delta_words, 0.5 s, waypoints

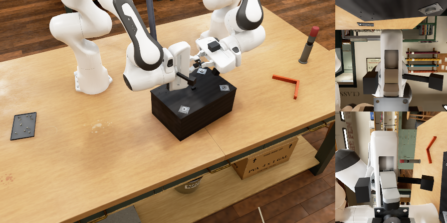R 110 709 972, 90 -1 43, 1 100 0, 20. L 131 708 982, -89 18 -41, 42 -1 -91, 37. Camera 998, 0 71 70, 100 0 0

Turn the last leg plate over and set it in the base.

R right 0 close 7 L right 0 tipaway 0 open 13
